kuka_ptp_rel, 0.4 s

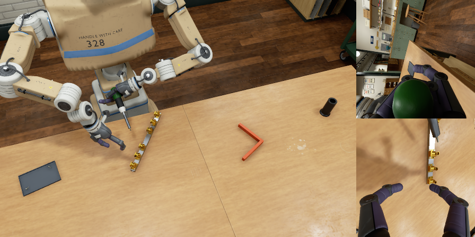R joints 98 25 -102 86 -60 4 108, 488 -131 87, 17 31 -94, 67 66 34, 55, tips 0 -34 136, 0 37 140. L joints 50 19 -70 110 -38 -7 74, 278 -122 136, -8 -94 -34, -30 35 -89, 0, tips 0 2 139, 0 18 63. Torso joints 432. Base. Camera 1150 -151 1131, -54 24 -81, 40 92 1

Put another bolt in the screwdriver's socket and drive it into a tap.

R: PTP_REL {A1 -13.75, A2 13.52, A3 6.82, A4 12.47, A5 20.84, A6 -12.23, A7 23.69}
R: GRIP(126.1)
R: SET_thumb({thumb_x 0.0, thumb_y -26.1, thumb_z 4.0})
R: SET_index({index_x 0.0, index_y 23.9, index_z 0.2})
L: PTP_REL {A1 -0.17, A2 2.77, A3 10.02, A4 4.13, A5 0.58, A6 -2.44, A7 28.15}
SET_torso({t1 -6.4})
